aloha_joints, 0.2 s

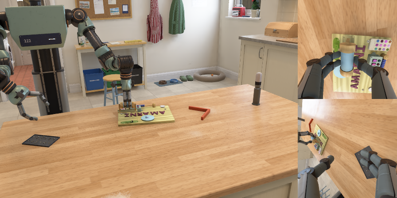R joints 41 -7 59 35 -96 76, 621 -28 177, 0 64 -77, 39 -71 -59, 65, tips 0 -42 145, 12 40 146, -12 40 147. L joints 22 25 81 25 -104 -16, 519 404 103, 0 -2 -100, -98 21 0, 27, tips 0 21 145, 12 -23 146, -12 -22 146. Torso joints 762. Base. Camera 1842 93 617, -89 30 -34, 33 94 -4
[0.382, 0.435, 1.408, 0.429, -1.807, -0.283, 0.21, 0.000, 0.021, 0.145, 0.012, -0.023, 0.146, -0.012, -0.022, 0.146, 0.722, -0.114, 1.023, 0.614, -1.669, 1.329, 0.52, 0.000, -0.042, 0.145, 0.012, 0.040, 0.146, -0.012, 0.040, 0.147, 0.762, 0.000, 0.000, 0.000]

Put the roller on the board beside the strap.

[0.373, 0.427, 1.383, 0.412, -1.774, -0.302, 0.09, 0.000, -0.009, 0.130, 0.012, 0.003, 0.135, -0.012, 0.004, 0.136, 0.723, -0.113, 1.021, 0.614, -1.668, 1.328, 0.52, 0.000, -0.042, 0.145, 0.012, 0.041, 0.147, -0.012, 0.041, 0.147, 0.762, 0.000, 0.000, 0.000]
